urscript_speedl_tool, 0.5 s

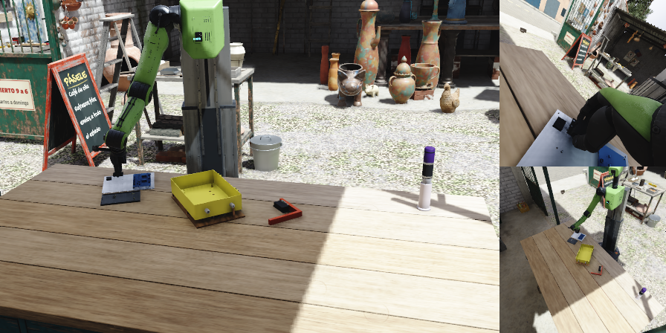R -575 784 1985, -6 99 11, -18 -12 98, 27, tips 15 26 125, 23 67 126, 6 67 125, -10 44 55. Base. Camera 1590, -1 37 93, 100 3 0

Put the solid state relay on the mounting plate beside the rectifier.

speedl(in_tool([0.003, -0.003, 0.022, -0.01, -0.03, 0.01]), a=5)
rq_move(223)
set_thumb([0.000, 0.000, 0.000])
set_index([0.000, 0.000, 0.000])
set_middle([0.000, 0.000, 0.000])
set_ring([0.000, 0.000, 0.000])
set_base([0.000, 0.000, 0.000])
